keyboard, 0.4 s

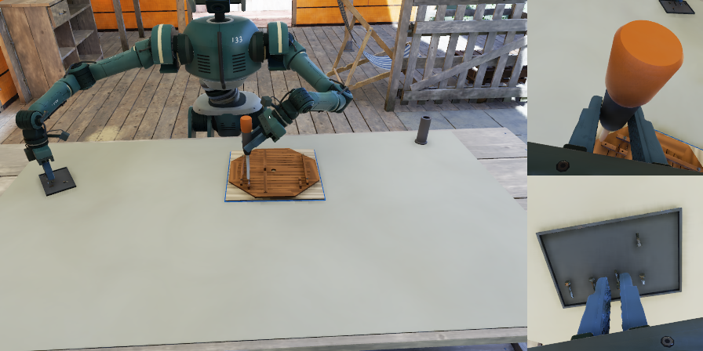R -749 760 1164, 0 100 0, 61 0 -79, 12. L -58 606 1084, -78 61 -17, -22 0 98, 29. Base. Camera 793, -1 55 83, 100 1 0

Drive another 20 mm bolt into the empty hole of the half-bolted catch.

R> f8 s1 L> a1 f5 w7 x29
